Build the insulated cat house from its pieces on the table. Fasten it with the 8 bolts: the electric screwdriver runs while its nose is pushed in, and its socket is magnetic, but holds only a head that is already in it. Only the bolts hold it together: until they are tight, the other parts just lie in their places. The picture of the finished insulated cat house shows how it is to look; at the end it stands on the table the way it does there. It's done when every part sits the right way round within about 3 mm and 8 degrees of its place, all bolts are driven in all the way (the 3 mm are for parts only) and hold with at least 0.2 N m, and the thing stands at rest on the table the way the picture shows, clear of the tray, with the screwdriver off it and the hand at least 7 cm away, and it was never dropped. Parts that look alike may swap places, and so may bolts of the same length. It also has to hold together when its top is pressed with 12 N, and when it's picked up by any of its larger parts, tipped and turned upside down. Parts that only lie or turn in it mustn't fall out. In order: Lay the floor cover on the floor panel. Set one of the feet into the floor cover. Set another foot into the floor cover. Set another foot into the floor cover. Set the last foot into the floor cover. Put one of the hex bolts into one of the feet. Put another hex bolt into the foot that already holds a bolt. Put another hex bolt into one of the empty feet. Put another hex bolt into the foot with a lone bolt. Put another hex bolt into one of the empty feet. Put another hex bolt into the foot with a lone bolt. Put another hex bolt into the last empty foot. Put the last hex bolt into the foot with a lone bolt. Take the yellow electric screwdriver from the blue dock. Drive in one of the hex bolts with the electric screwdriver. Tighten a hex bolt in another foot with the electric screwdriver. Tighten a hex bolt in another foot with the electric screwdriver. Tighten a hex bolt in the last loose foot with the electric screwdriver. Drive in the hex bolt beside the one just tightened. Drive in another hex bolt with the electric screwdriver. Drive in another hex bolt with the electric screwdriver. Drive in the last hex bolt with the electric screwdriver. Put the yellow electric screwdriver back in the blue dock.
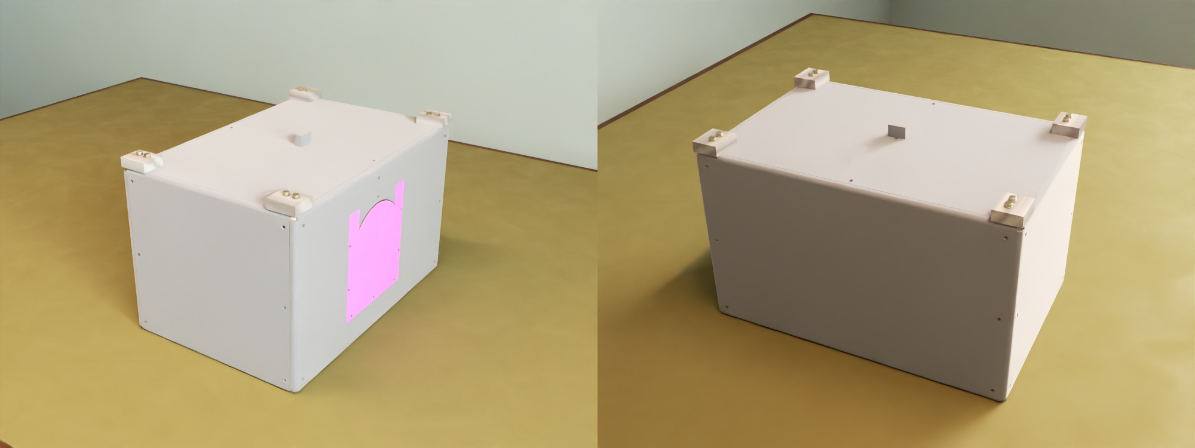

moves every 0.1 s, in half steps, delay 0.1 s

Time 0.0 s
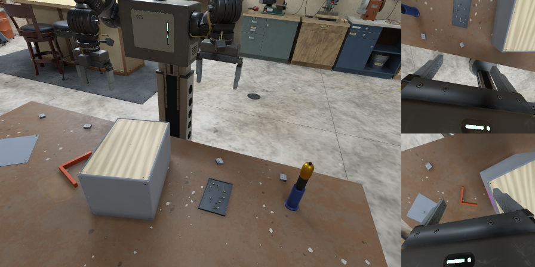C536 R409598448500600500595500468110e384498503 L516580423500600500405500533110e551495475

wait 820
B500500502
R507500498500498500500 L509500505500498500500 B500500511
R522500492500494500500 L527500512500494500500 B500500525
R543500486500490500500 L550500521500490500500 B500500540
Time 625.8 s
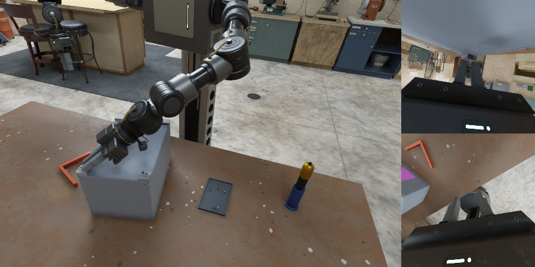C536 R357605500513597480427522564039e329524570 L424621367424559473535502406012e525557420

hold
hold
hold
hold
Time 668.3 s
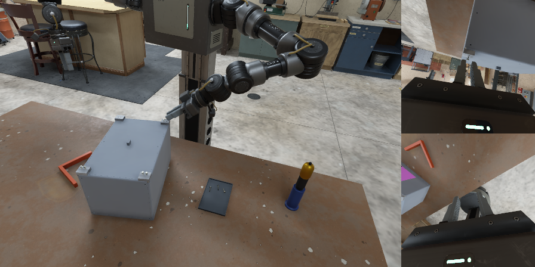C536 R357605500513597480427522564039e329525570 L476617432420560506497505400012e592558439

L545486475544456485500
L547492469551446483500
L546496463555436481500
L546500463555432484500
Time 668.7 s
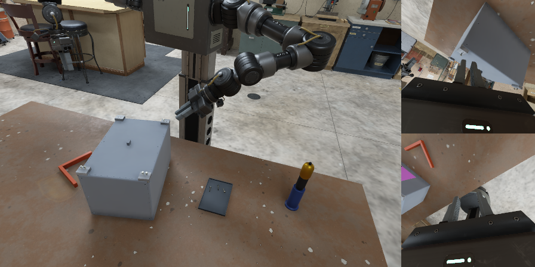C536 R357605500513597480427522564039e329525570 L485615426426567500531535412012e596553441

L546502463554428485500
L546502463553426487500
L545504465550426487500
L544510466547422490500
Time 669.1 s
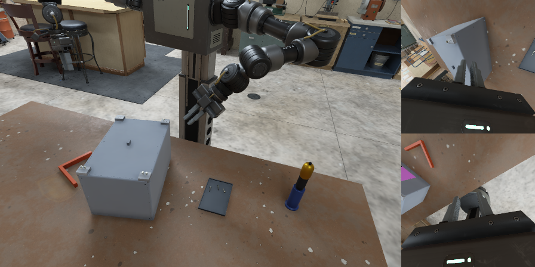C536 R358605500513597480427522564039e329525570 L495615419435576493571556457012e598550442

L537518468546422492500
L533530473544420495500e494498495
L529540477539418496500
L527546481537416497500
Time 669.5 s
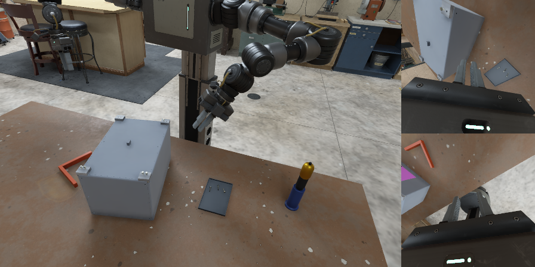C536 R357605500513597480427522564039e329525570 L502620412446582484580557520012e598550442

L525550482536416501500
L524552481531414503500
L525554482530414504500
L525552482526414506500
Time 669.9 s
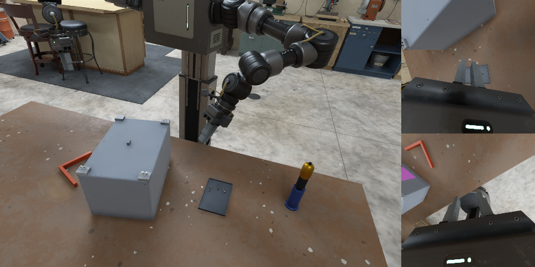C536 R358605500513597480427522564039e329525570 L508630408457587476550545574012e595554440

L525550482525412508500e483518489
L524550481521412509500
L524550478518410513500
L524550481514412514500
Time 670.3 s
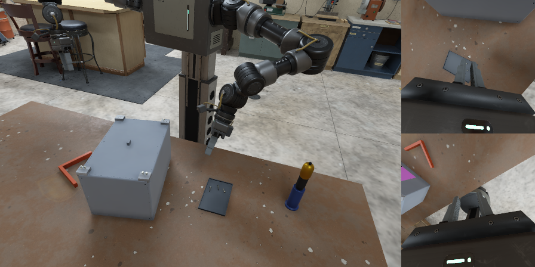C536 R357605500513597480427522564039e329525570 L513641404469589467492532594012e592559439

L525550482513412516500
L525550482509412518500
L525550482505410519500
L525550482502412523500e480530499
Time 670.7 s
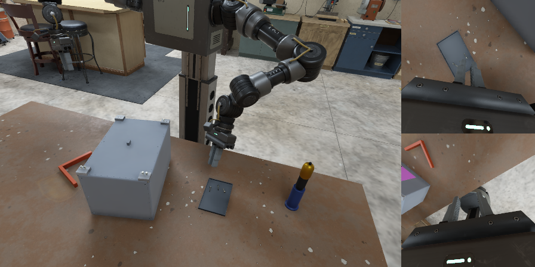C536 R358605500513597480427522564039e329525570 L518651400482589459434520572012e588566438

L524548481501416524500
L521544484498424522500
L517538488497436519500
L513526490496452515500
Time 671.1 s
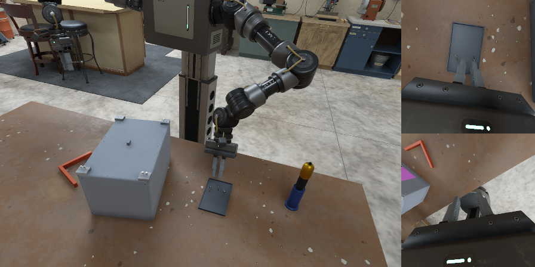C536 R358605500513597480427522564039e329525570 L523661397494587452403506524012e585572438

L509516492497468510500
L503508497498484506500
hold
hold
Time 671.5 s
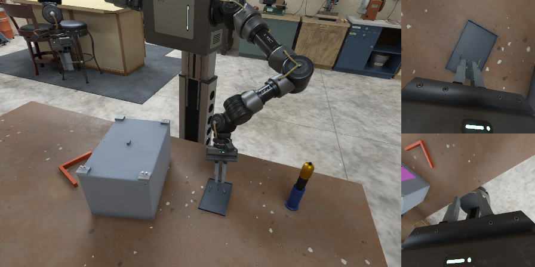C536 R357605500513597480427522564039e329525570 L524665396498586450400500504012e584575439

L502500501
hold
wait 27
L500502500
L500506500
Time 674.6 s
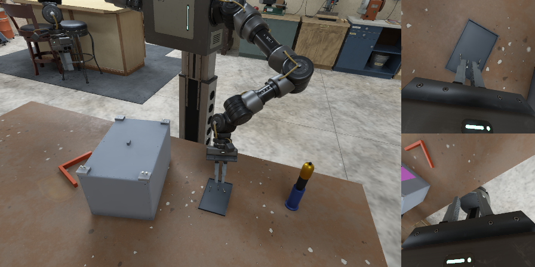C536 R357605500513597480427522564039e329525570 L524665396498586450400500504012e584575439

L499508502
L499510502
L499510502
L499512502
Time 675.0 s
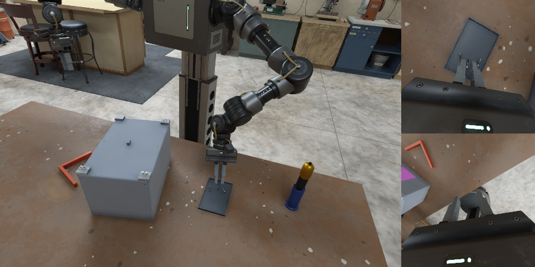C536 R357605500513597480427522564039e329525570 L524666396498586450400500504012e584576439

L499512502
L499512502
L500510500
L502510501
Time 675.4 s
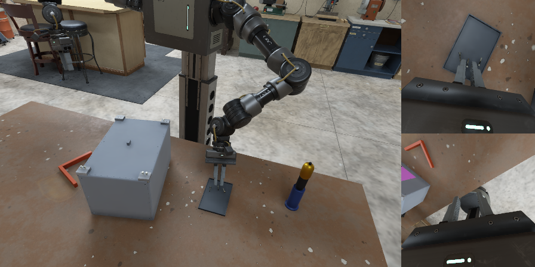C536 R357605500513597480427522564039e329525570 L524669396498586450400500504012e583577440

L502508501
L499506502
L498506499
L500506500
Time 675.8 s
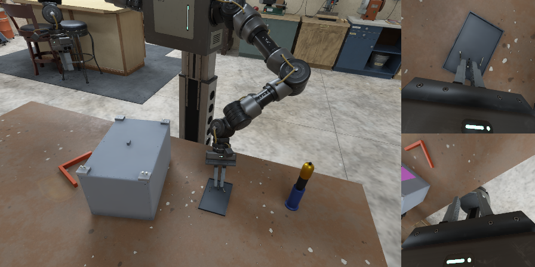C536 R358605500513597480427522564039e329525570 L524671396498586450400500504012e583578440

hold
L500500500
hold
hold
hold
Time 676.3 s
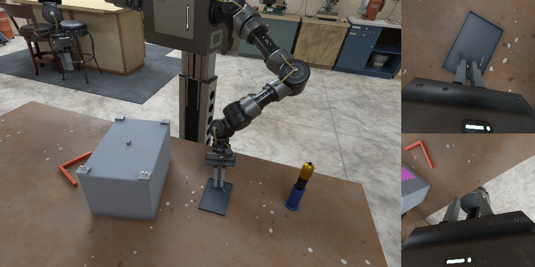C536 R357605500513597480427522564039e329525570 L524671396498586450400500504012e583578440

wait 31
L500500500500500500488
hold
hold
hold
hold
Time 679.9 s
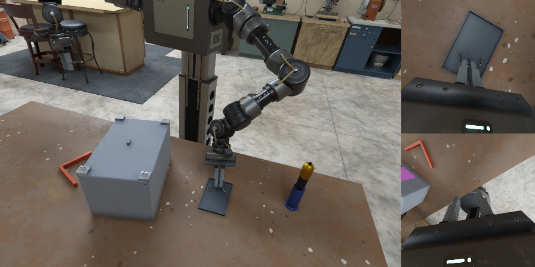C536 R357605500513597480427522564039e329525570 L524671396498586450400500504006e583578440

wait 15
L500496500
L500490500500502500500
L500478500501506498500
L497464503502514494500
L495450503503528490500
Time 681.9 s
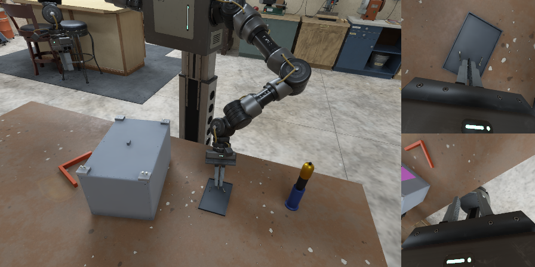C536 R357605500513597480427522564039e329525570 L524668396497587450400501507006e584576439

L492438506504544485500
L490430509503560481500
L488426511502572478500
L487426513501580477500
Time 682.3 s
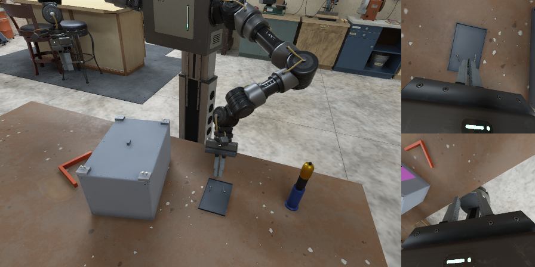C536 R357605500513597480427522564039e329525570 L522655398490588454410512541006e588567439

L485426511498584480500
L485428511495584481500
L487426513493584481500e522452505
L484426513490582484500
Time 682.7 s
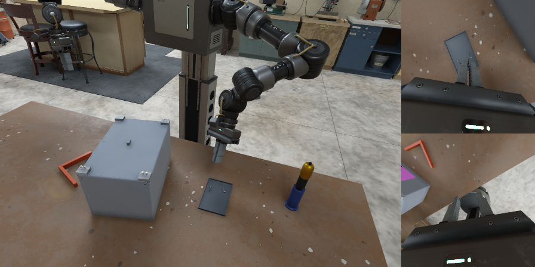C536 R358605500513597480427522564039e329525570 L519639401478590462452524584006e593557440

L484426513487582487500
L486428514485584487500
L484428513482584490500
L484426513479584491500
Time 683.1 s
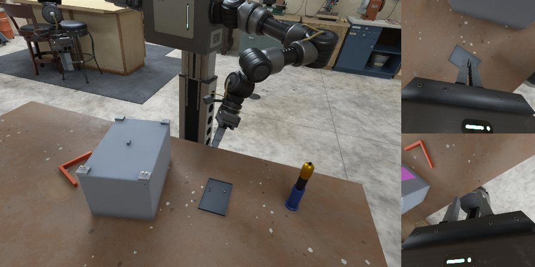C536 R357605500513597480427522564039e329525570 L516624403466589469509536593006e598550442

L485426511477582494500
L483432514474582494500
L478440520473582495500
L468450526469582497500
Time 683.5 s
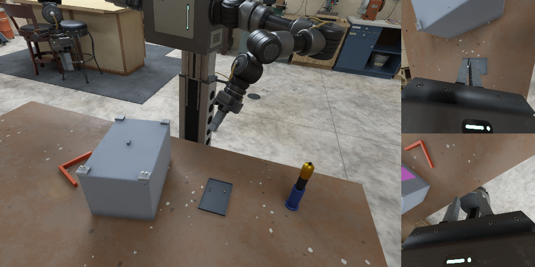C536 R358605500513597480427522564039e329525570 L512609406455586477560548564006e600546444

L463466532466580500500
L454480540465578502500
L447492545462576505500
L441500549459576505500e489506491
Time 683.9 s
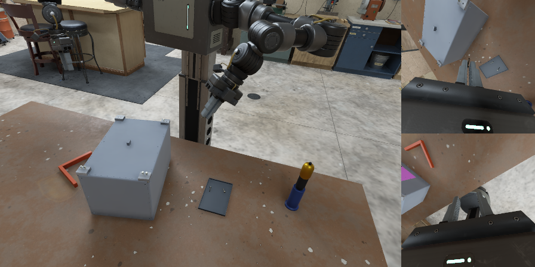C536 R358605500513597480427522564039e329525570 L504603413445582485582557509006e600546443

L441502549458574507500
L442502551455574510500
L443508549454572511500
L446514546450570513500
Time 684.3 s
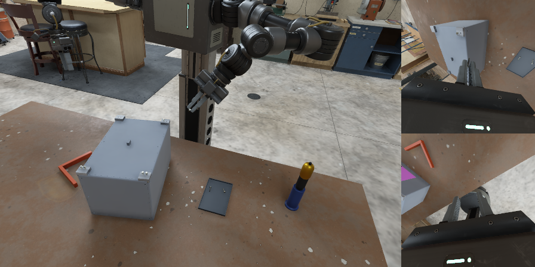C536 R357605500513597480427522564039e329524570 L492603424435575493568554450006e597549441

L449522546449568515500
L452530546448566516500e486528491
L454540540445564516500
L458542535446558518500
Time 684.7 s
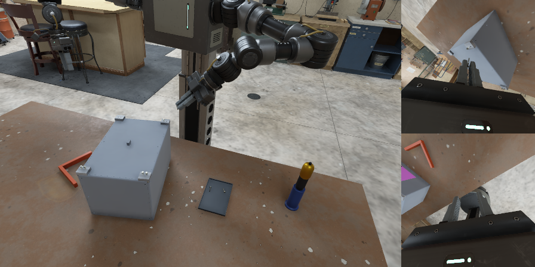C536 R357605500513597480427522564039e329525570 L481609433426567500528532409006e594555439

L466536529455548517500
L475530524463536513500
L484520516474524509500
L492512509485514506500
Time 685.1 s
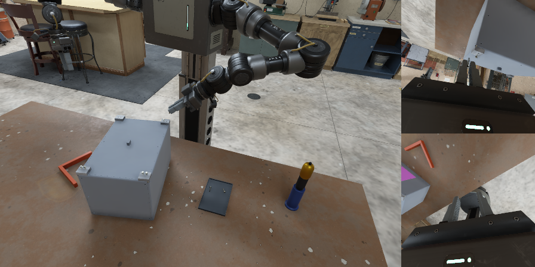C536 R357605500513597480427522564039e329525570 L475616439420560505496503400006e591562439

L496504505
hold
hold
hold
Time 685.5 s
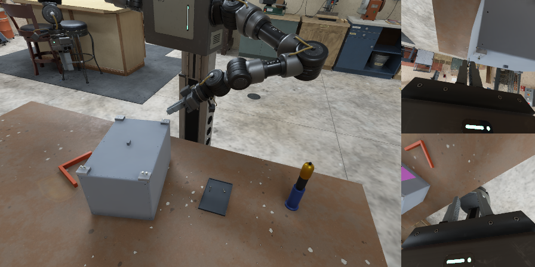C536 R357605500513597480427522564039e329525570 L474617439420559506492499400006e591562439

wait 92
L501500498
L501500496
L499500492
L498500490
L498500490
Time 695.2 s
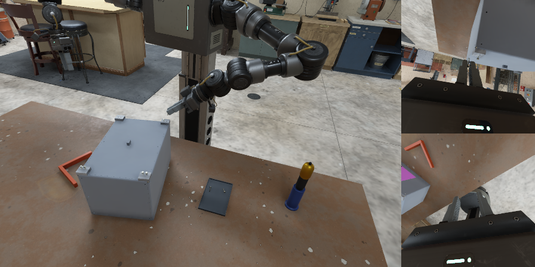C536 R358605500513597480427522564039e329525570 L474617438420559506492499400006e591562439

L499500489
L500500487
L500500487501500498500
L499500489
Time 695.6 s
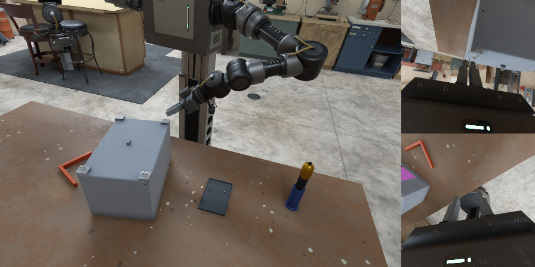C536 R357605500513597480427522564039e329525570 L474617436420559506492499400006e590562438

L499502489
L499502489
L501504490
L499506494
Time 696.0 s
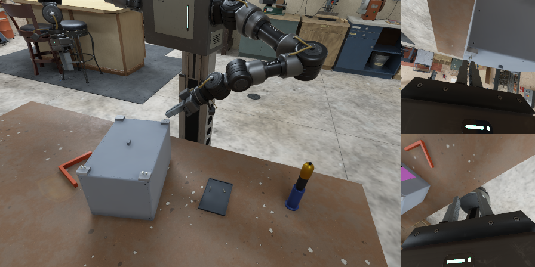C536 R357605500513597480427522564039e329525570 L473617434420560506492500400006e590562438

L500508497
L498506499
L500506500
hold
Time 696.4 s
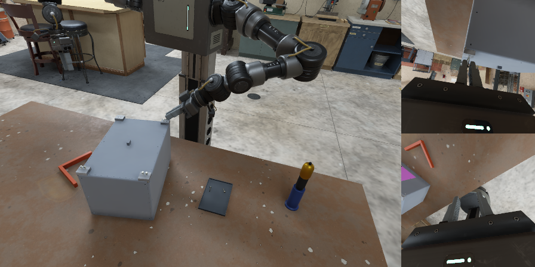C536 R357605500513597480427522564039e329525570 L473619433420560506492499400006e589563438

L500504500
L500504500
L500504500
L500504500
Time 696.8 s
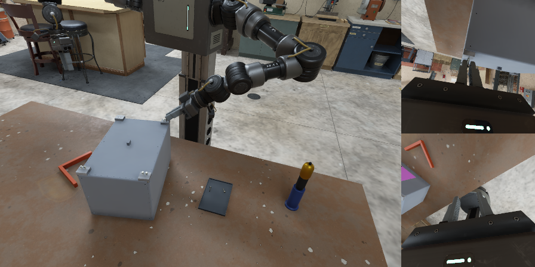C536 R357605500513597480427522564039e329525570 L473620433420560506492500400006e589563438

L502504501
L502504501
L500504500
L500504500
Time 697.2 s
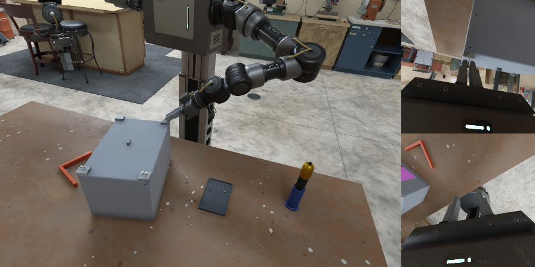C536 R357605500513597480427522564039e329525570 L473620433420560506492499400006e589564438

L500504500
hold
hold
hold
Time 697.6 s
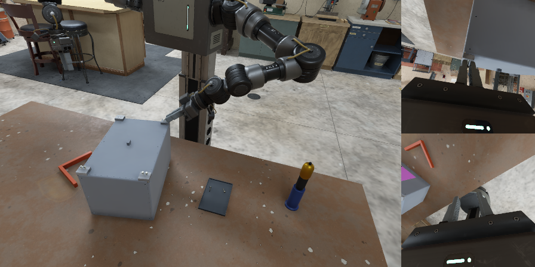C536 R357605500513597480427522564039e329525570 L473621433420560506492499400006e589564438

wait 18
L500500500502500501515
L500500500502500501506
L500500500500500500500
hold
hold
